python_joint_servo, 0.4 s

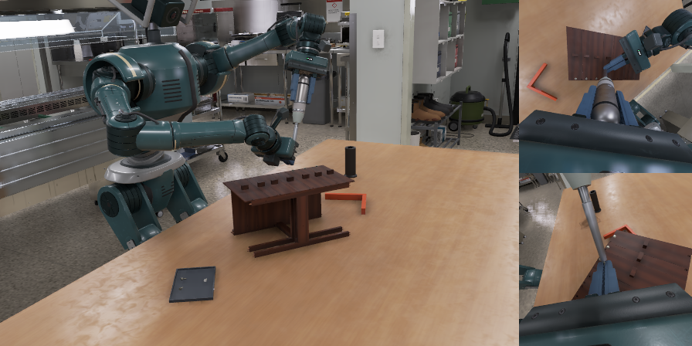R joints 72 41 -81 91 -59 50 -59, 496 -38 201, 0 81 -58, 100 0 0, 1. L joints 113 29 -99 85 -56 75 7, 497 43 359, -1 -40 -92, -72 -63 28, 34. Torso joints 403. Base. Camera 1140 -1267 595, -49 82 -29, 86 50 -5
right.servo_j([1.250, 0.724, -1.417, 1.589, -1.036, 0.868, -1.029])
right.gripper.move(0.001)
left.servo_j([1.969, 0.500, -1.736, 1.477, -0.977, 1.303, 0.121])
left.gripper.move(0.034)
torso.move(0.403)
base.move(0.000, 0.000, 0.000)

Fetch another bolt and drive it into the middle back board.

right.servo_j([1.249, 0.725, -1.414, 1.591, -1.032, 0.865, -1.031])
right.gripper.move(0.000)
left.servo_j([1.965, 0.507, -1.727, 1.485, -0.986, 1.306, 0.077])
left.gripper.move(0.000)
